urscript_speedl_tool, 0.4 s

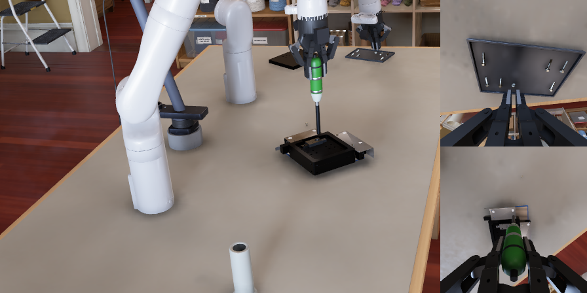R 174 623 1650, 0 100 -1, 94 0 33, 31. L 467 811 2337, 17 95 27, -85 0 53, 6. Camera 851, -5 44 90, 99 12 0

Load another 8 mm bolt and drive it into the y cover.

speedl(in_tool([-0.001, 0.000, 0.015, 0.00, 0.00, 0.00]), a=5) # right
rq_move(254) # right
speedl(in_tool([0.000, 0.000, 0.000, 0.00, 0.00, 0.00]), a=5) # left
rq_move(231) # left
